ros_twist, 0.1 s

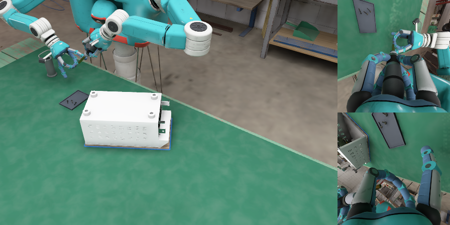R 320 -35 103, 0 71 -71, -96 -20 -19, 0, tips 0 -5 111, 75 0 122, 0 6 111, -76 0 121. L 314 77 220, 0 -71 -70, 70 -50 51, 22, tips 0 17 123, 19 0 123, 0 -19 122, -17 0 122. Base. Camera 1129 886 848, -66 -36 -66, -48 87 0

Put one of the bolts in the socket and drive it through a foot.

right_twist: {linear: {x: 0.000, y: 0.000, z: 0.000}, angular: {x: 0.00, y: 0.00, z: 0.00}}
right_gripper: {position: 0.000}
right_thumb: {thumb_x: 0.000, thumb_y: 0.000, thumb_z: 0.000}
right_index: {index_x: 0.000, index_y: 0.000, index_z: 0.000}
right_middle: {middle_x: 0.000, middle_y: 0.000, middle_z: 0.000}
right_ring: {ring_x: 0.000, ring_y: 0.000, ring_z: 0.000}
left_twist: {linear: {x: 0.004, y: -0.015, z: -0.013}, angular: {x: -0.01, y: 0.20, z: 0.22}}
left_gripper: {position: 0.007}
left_thumb: {thumb_x: 0.000, thumb_y: 0.000, thumb_z: 0.000}
left_index: {index_x: 0.000, index_y: 0.000, index_z: 0.000}
left_middle: {middle_x: 0.000, middle_y: 0.000, middle_z: 0.000}
left_ring: {ring_x: 0.000, ring_y: 0.000, ring_z: 0.000}
cmd_vel: {linear: {x: 0.000, y: 0.000}, angular: {z: 0.00}}
